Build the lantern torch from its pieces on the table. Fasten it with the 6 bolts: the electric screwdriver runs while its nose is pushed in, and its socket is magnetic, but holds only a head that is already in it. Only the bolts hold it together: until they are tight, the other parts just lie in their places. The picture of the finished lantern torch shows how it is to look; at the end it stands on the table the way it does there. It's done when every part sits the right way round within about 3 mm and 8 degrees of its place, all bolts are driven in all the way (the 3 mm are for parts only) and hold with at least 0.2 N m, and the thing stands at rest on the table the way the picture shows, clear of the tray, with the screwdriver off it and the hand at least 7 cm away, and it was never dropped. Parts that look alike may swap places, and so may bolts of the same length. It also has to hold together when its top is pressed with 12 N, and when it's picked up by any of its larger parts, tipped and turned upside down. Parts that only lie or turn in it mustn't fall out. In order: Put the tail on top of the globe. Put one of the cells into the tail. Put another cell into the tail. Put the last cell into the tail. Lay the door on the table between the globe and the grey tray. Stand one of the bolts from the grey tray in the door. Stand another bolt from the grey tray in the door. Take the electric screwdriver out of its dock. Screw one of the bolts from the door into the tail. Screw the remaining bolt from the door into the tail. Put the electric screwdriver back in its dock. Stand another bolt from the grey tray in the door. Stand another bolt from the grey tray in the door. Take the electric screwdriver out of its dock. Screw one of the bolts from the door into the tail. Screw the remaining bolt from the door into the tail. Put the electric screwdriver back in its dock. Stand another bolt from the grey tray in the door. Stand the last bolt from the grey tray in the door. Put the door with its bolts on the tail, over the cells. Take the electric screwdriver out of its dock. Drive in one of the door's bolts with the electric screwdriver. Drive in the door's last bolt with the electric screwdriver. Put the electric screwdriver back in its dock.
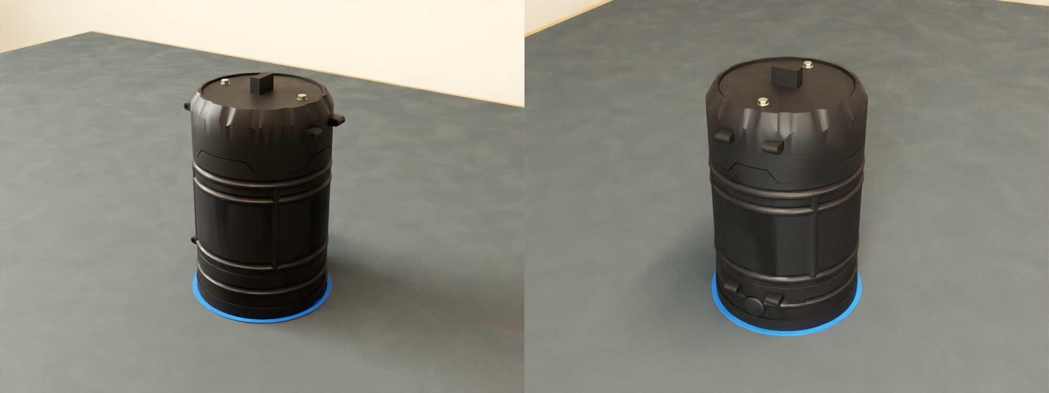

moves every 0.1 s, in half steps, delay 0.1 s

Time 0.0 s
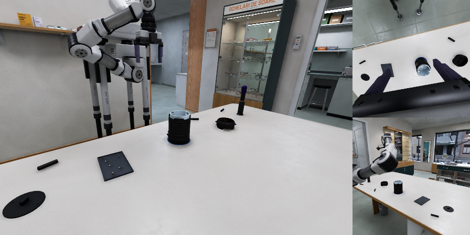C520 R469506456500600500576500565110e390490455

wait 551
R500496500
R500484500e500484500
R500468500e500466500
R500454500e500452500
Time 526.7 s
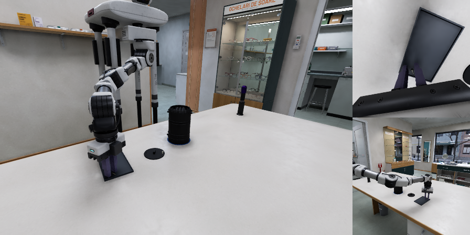C520 R448594365500600499543500590017e424529453

hold
hold
R500500500500500500497
R500500500500500500497
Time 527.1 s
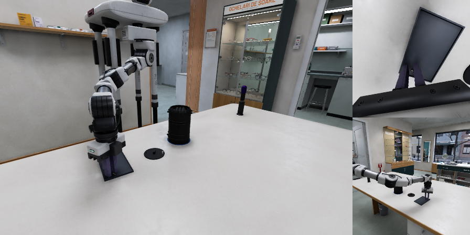C520 R448594366500600499543500590014e424529453

hold
R500500500500500500497
hold
R500500500500500500497
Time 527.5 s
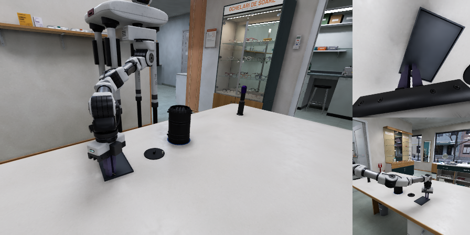C520 R448594366500600499543500590007e424529453

hold
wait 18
R500496500499494498500
R502486499493480495500
R504478499487460490500
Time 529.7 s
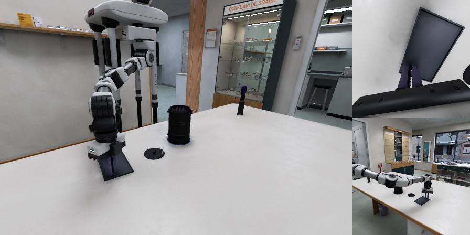C520 R448594365501600499542501591006e423529453

R507470502480442488500
R511470509473430486500
R517472517468426488500
R522480526467424492500
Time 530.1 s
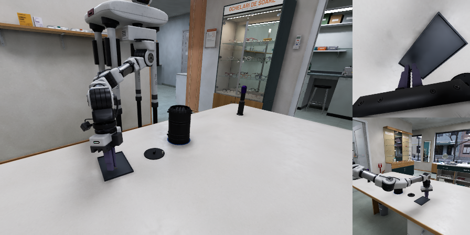C520 R450588366510599488506512599006e412532458

R524486532464424494500
R524492537461426497500
R524492540457428499500
R525492539456430504500
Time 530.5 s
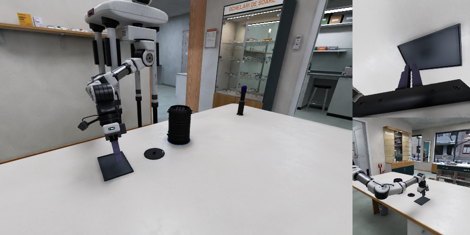C520 R454585372525593472457537583006e399539469

R527494538453432506500
R527494538450434509500
R525492539447436511500
R525492542446440514500
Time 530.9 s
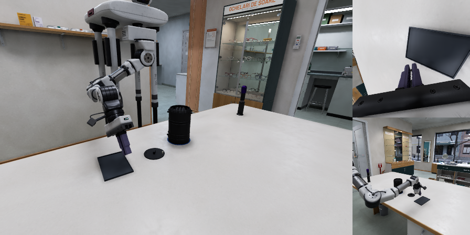C520 R461583381540580456423555531006e390548486

R525492542443442517500
R525494542440444519500
R524492540439448521500
R524492540439452523500
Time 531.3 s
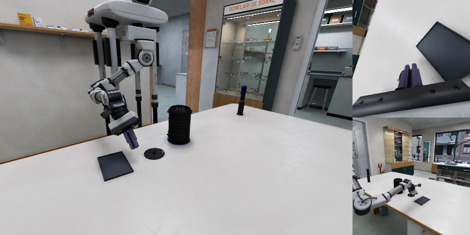C520 R465582389550568445414549482006e386552496

R524492540437454525500
R525504536440460525500
R525522526447470521500
R523538515463480516500
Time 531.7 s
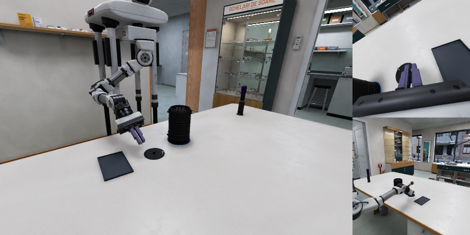C520 R471581398559549436422512438006e381555508

R517544501481490508500
R510536494494496502500
R505522496
R500506497
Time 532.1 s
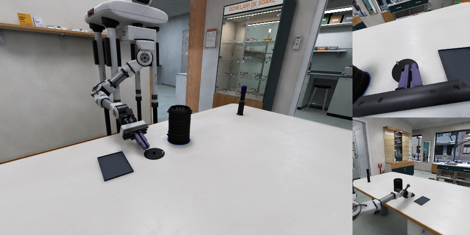C520 R474589398561543434427500432006e383556508

hold
hold
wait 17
R501500502
R501504504
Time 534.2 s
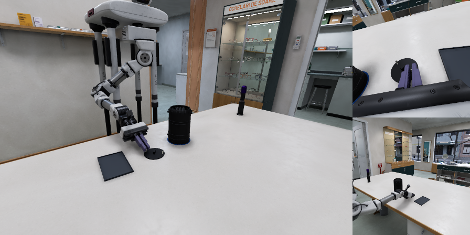C520 R474589398561543434426500432006e383556508

R501506504
R500506503
R500504500
R502502499
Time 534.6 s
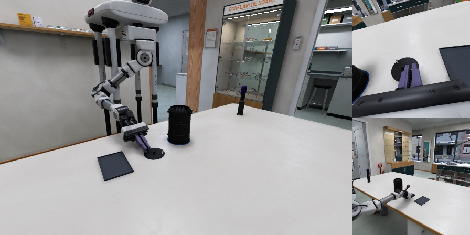C520 R474590398561543434426500432006e383557509

R503502497
hold
R502502499
R502502499
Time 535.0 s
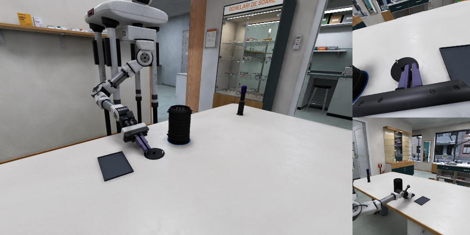C520 R474590398561543434426500432006e383557509

R503502497
hold
hold
hold
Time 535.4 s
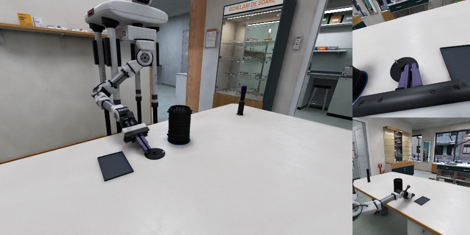C520 R475590398561543434426500432006e384557508

R500502500
hold
hold
hold
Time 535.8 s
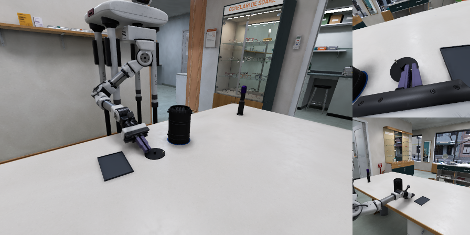C520 R475590398561543434426500432006e384557508

hold
hold
hold
hold
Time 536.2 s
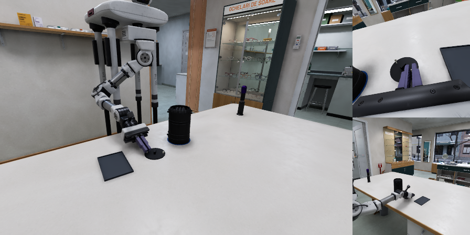C520 R475590398561543434426500432006e384557508

hold
R500502500500500500508
hold
hold
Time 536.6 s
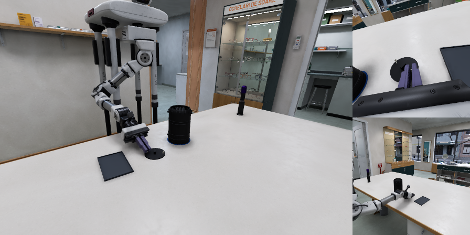C520 R475590398561543434426500432006e384557508

hold
hold
hold
hold
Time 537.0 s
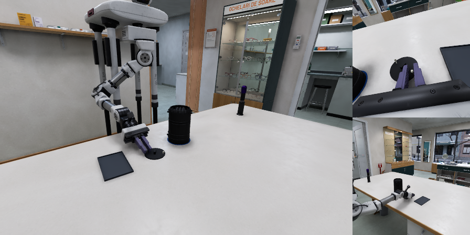C520 R475591398561543434426500432014e384558508

hold
hold
hold
hold
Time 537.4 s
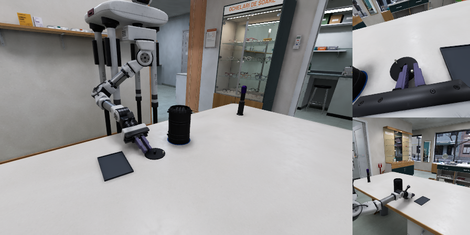C520 R475591398561543434426500432014e384557508

hold
hold
hold
hold
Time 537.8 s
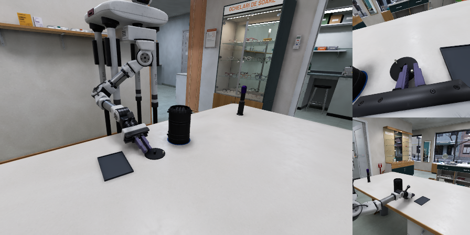C520 R475591398561543434426500432014e384557508

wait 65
R498498501504500502500
R495492504515504503500
R491486508527508504500
R486478512538514507500
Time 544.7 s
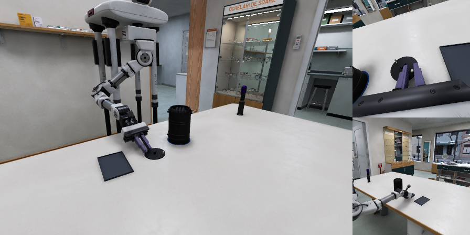C520 R474589398559550437425505434014e384557507

R485474513547518512500e496468456
R490468513557524514500
R498468513564532516500
R510472505566536522500
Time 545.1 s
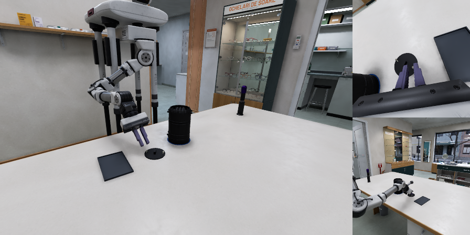C520 R472584401547573450416518449014e383551500

R521476497565540526506
R530480493560542530500
R535486491556542531500
R533498490548542532500
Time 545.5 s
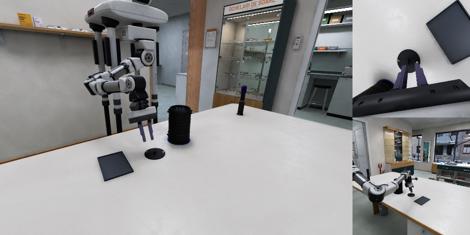C520 R476580400520595478403517483020e393538474

R529512491540536529500
R517528496524522519500
R507532499511510509500
R498524501
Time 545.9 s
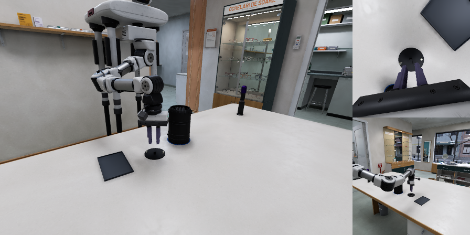C520 R481583399501600500400501506020e411530458

hold
hold
hold
hold
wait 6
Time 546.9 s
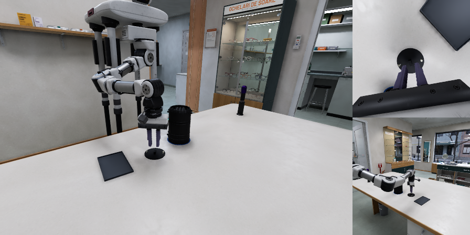C520 R481585399501600500400501507020e412531458

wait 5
R503512500500498500500
R506530500500494500500
R503542500
R500540500
R500526500
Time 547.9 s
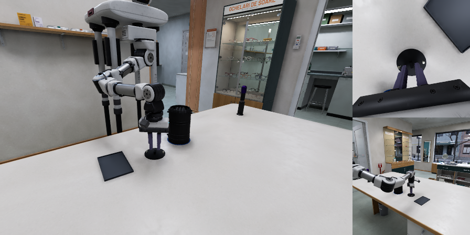C520 R482590399501600500400501504020e413532458

hold
hold
R499500498500500500494
hold
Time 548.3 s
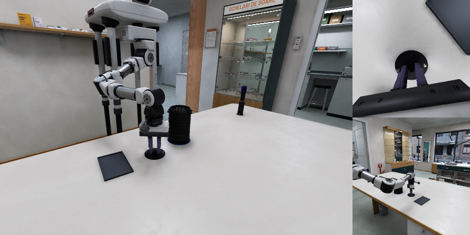C520 R482594399501600500400501504020e413534459

hold
hold
R500500500500500500495
hold
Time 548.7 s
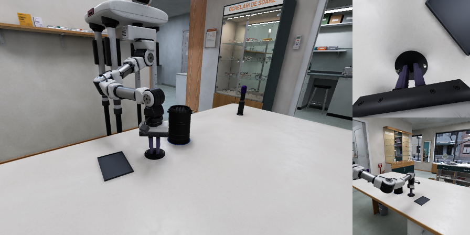C520 R482594399501600500400501504009e413534459

R500500500500500500497
hold
hold
hold
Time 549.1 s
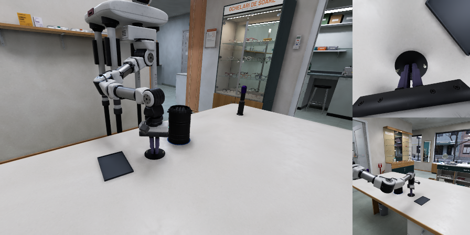C520 R482594399501600500400501504007e413534459

hold
hold
hold
hold
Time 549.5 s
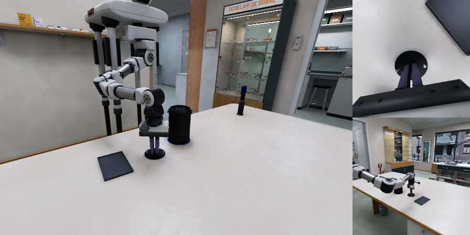C520 R482594399501600500400501504007e413534459

hold
hold
hold
hold
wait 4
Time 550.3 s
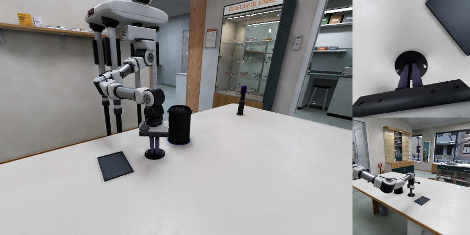C520 R482594399501600500400501504007e413534459

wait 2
R500496500
R501480502
R503458503
R506430508
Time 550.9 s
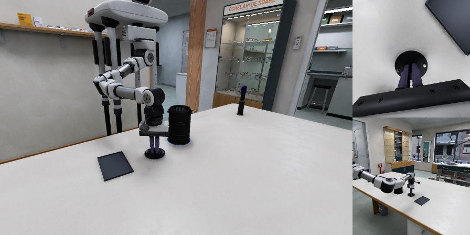C520 R482592399501600500400501504007e413533459

R512408511
R516394515500502500500
R517388520
R518386524e493418482
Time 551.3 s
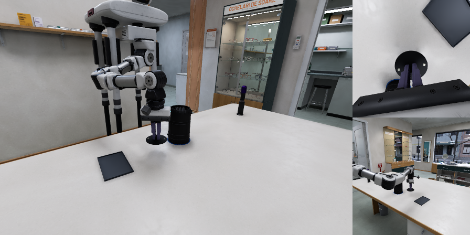C520 R484575401501600500400501505007e412526456

R518388527501502502500e490392482
R519392528e497394487
R526398533e503404492
R537410547502502499500e509414495
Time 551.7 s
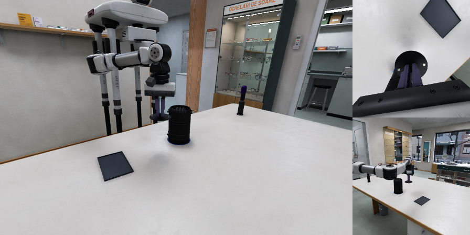C520 R487553406500600500400500506007e411508453

R546434563e512422498
R558466577500502500500
R563504586500502500500
R564526582
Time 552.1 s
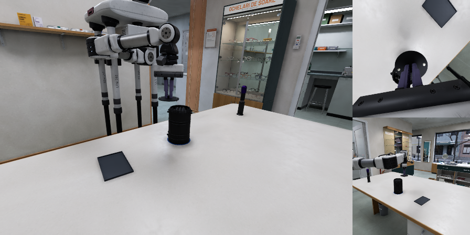C520 R498539421500600500400500508007e414492452

R554544570
R533550542
R516546518
R503528503
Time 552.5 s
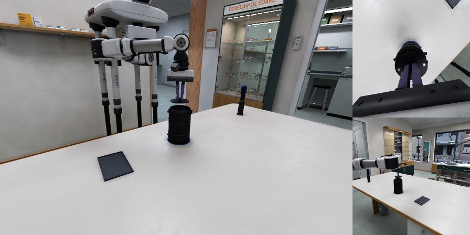C520 R507546432500600500400500508007e418495450

hold
R499500498500502500500
hold
hold
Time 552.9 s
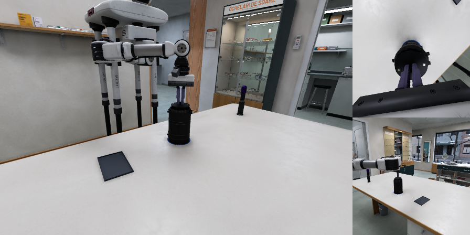C520 R507550433501600500400501508007e418497450

R500500500
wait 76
R500502500
R500506500
R498510501
R498510501
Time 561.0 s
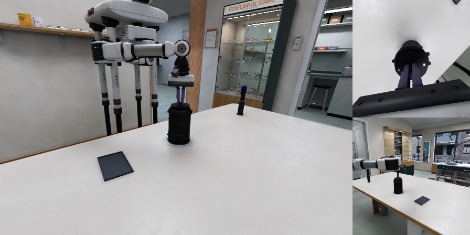C520 R507550432500600500400500509007e418497450

R498508501
R500508500
R500508500
R500508500
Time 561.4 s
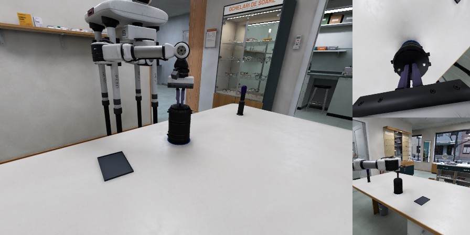C520 R507552433500600500400500509007e418498450

R500506500
R500506500
R500506500
R500504500
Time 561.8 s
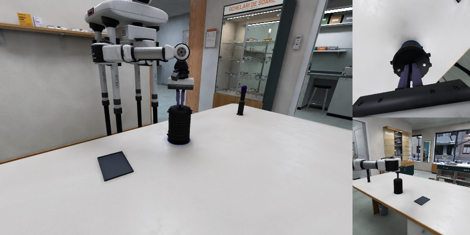C520 R507553433500600500400500509007e418498450

hold
hold
hold
hold
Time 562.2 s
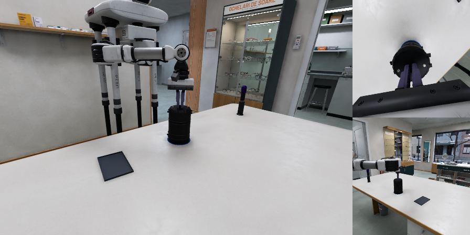C520 R507554433500600500400500509007e418499450

R500502500500500500513
hold
hold
hold
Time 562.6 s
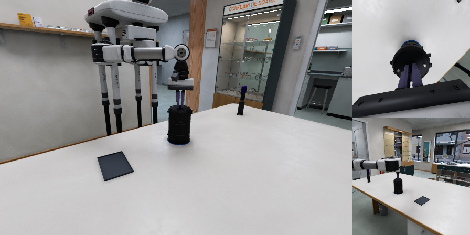C520 R507554433500600500400500509007e418499450

hold
hold
hold
hold
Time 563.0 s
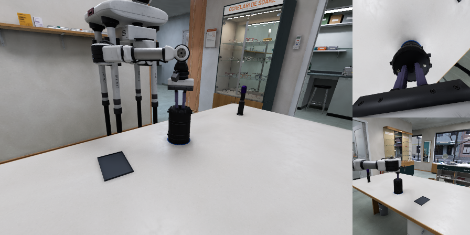C520 R507554433500600500400500509020e418499450

hold
hold
hold
hold
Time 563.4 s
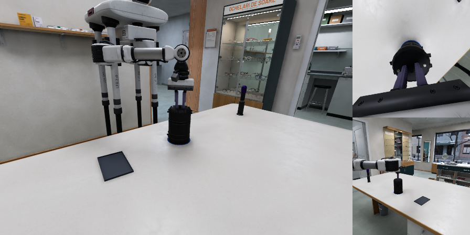C520 R507554433500600500400500509020e418499450

hold
hold
hold
hold
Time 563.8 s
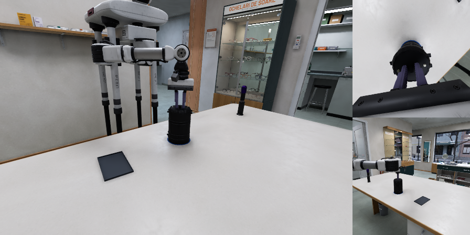C520 R507554433500600500400500509020e418499450

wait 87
R501492502
R505472503
R521462516500502500500
R546466542500504500500
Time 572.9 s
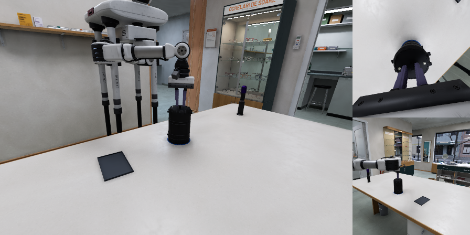C520 R509549434501600500400501509020e419496449

R569478565500506500500
R580484576
R583486576500504500500
R582486577500504500500
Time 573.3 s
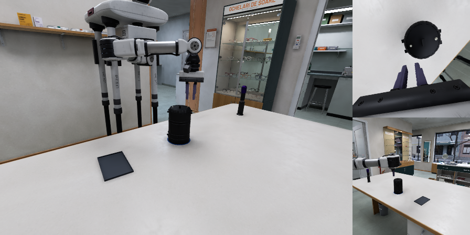C520 R522546446500600500401500512020e429494447

R580486576500506500500
R580484576502506499500e591494496
R582484575502506499500
R582484577
